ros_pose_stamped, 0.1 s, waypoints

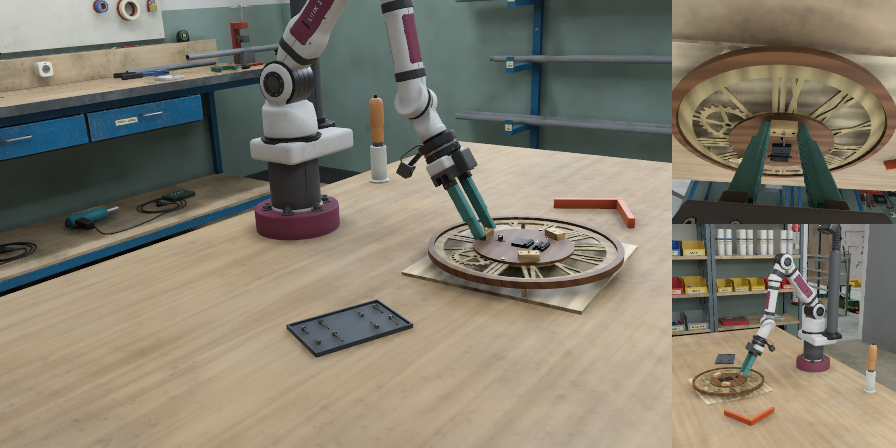R 387 64 49, 51 6 -86, -7 100 3, 31. Camera 939 -892 428, -65 69 -31, 74 67 -6
pose: {position: {x: 0.3870, y: 0.0636, z: 0.0490}, orientation: {x: -0.030, y: 0.964, z: 0.025, w: 0.263}}
gripper: {position: 0.0306}

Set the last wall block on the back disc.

pose: {position: {x: 0.3870, y: 0.0637, z: 0.0475}, orientation: {x: -0.030, y: 0.964, z: 0.025, w: 0.263}}
gripper: {position: 0.0004}
